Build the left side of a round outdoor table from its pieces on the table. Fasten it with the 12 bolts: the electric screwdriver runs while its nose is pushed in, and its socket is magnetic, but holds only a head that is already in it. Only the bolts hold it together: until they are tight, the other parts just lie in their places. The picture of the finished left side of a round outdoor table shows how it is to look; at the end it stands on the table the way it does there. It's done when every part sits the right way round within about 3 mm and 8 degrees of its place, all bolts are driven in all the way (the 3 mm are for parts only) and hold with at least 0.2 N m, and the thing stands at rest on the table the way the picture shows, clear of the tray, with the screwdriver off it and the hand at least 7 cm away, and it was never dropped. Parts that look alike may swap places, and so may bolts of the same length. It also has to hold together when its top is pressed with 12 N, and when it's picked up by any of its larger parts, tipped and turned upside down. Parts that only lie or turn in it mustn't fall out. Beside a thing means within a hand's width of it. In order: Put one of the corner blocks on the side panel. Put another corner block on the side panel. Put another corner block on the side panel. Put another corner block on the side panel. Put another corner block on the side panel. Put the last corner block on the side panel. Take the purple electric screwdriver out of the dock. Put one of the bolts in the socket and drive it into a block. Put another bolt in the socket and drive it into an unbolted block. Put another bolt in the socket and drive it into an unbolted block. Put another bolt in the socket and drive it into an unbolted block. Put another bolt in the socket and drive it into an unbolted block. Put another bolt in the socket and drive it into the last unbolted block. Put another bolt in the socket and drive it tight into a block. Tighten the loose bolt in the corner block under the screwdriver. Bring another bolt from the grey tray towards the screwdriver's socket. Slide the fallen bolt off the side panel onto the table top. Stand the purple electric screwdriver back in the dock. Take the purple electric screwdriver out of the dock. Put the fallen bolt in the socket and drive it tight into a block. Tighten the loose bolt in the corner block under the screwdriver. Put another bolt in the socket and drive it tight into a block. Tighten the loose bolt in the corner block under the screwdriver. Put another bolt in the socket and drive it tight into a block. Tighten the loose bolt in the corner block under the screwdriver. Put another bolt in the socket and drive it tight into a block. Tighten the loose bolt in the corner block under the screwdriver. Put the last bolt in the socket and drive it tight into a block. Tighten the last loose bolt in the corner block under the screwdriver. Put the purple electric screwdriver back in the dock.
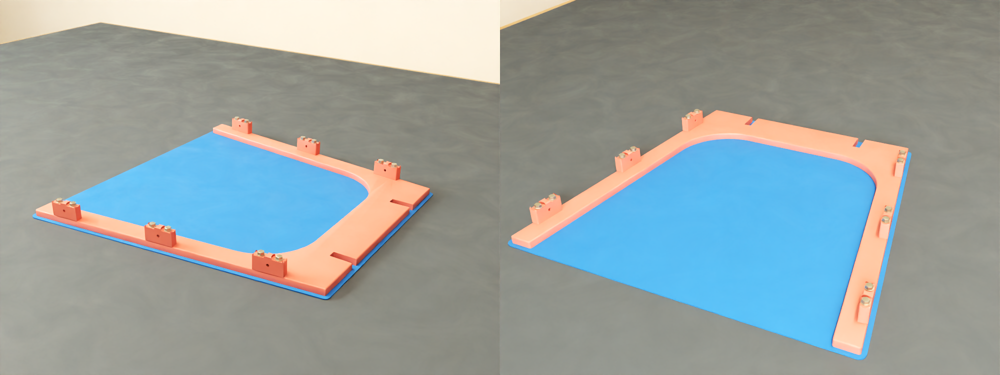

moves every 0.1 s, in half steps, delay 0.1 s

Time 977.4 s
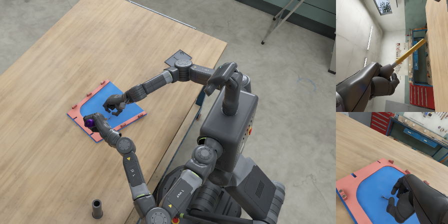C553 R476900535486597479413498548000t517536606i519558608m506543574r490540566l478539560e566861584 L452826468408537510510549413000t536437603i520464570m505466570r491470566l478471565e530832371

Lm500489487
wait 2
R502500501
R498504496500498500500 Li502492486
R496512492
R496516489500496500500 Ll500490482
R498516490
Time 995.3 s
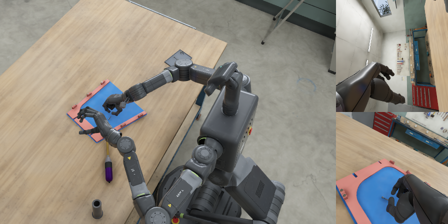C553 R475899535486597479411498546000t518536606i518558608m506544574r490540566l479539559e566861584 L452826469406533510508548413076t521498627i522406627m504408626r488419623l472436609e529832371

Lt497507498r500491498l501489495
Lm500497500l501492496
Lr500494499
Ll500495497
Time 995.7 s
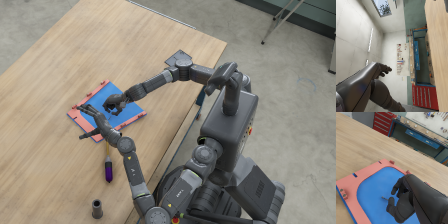C553 R475899535486597479411498546000t518536606i518558608m506544574r490540566l479539559e566861584 L452826469406533510508548413096t515512623i521394624m504394625r487397622l472402605e529832371

hold
hold
hold
hold
hold
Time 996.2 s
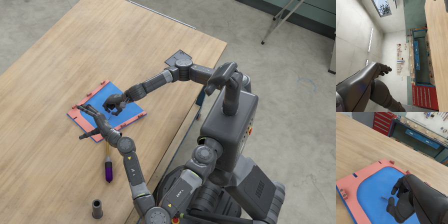C553 R475899535486597479411498546000t518536606i518558608m506544574r490540566l479539559e566861584 L452826469406533510508548413096t515512623i521394624m504393625r487393621l473398604e529832371

hold
R500500497502498501500
R499504494
R499506492500496500500
R499506492500496500500
R498506493500496500500
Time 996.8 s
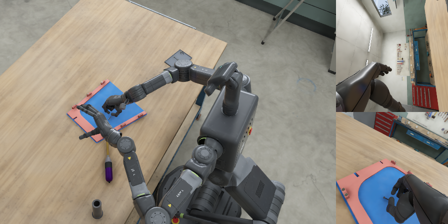C553 R475901533487597479410497544000t518536606i518558608m506544574r490540566l479539559e566861583 L452826469406533510508548413096t515512623i521394624m504393625r487393621l473399604e529832371

R498506493
R499506494500498500500
R501508496
R501510498
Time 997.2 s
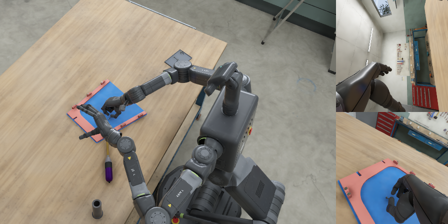C553 R474902532487597479409497542000t518536606i518558608m506544574r490540566l479539559e565862582 L452826469406533510508548413096t515512623i521394624m504393625r487393621l473399604e529832371

R502510501
R502508501
R502508501
R502508501
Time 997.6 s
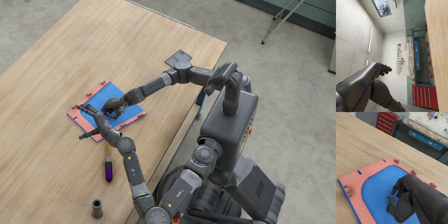C553 R474904532487597479409497542000t518536606i518558608m506544574r490540566l479539559e565863582 L452826469406533510508548413096t515512623i521394624m504393625r487393621l473399604e529832371

R502510501
R502508501
R502506501
hold
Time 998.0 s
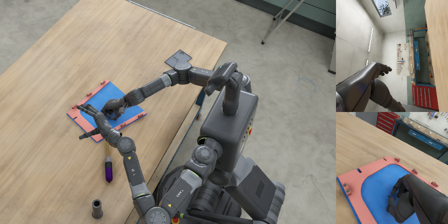C553 R474907532487597479409497542000t518536606i518558608m506544574r490540566l479539559e565864581 L452826469406533510508548413096t515512623i521394624m504393625r487393621l473399604e529832371

R504502501
hold
R503502503
Re499494502
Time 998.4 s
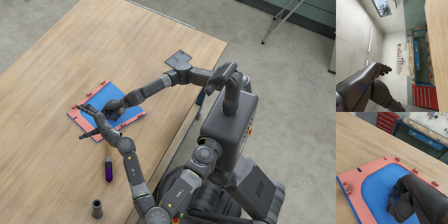C553 R474908532487597479409497542000t518536606i518558608m506544574r490540566l479539559e566865581 L452826469406533510508548413096t515512623i521394624m504393625r487393621l473399604e529832371

R502502501
hold
R502502501t499499500
R502498501
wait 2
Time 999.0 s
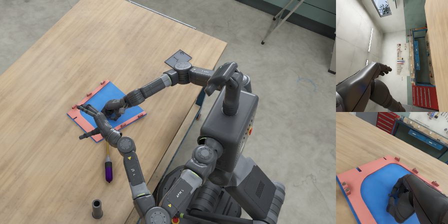C553 R474908532487597479409497542000t518536606i519558608m506544575r490540566l479539559e566864582 L452826469406533510508548413096t515512623i521394624m504393625r487393621l473399604e529832371

Rt500500501
hold
R503498500
hold
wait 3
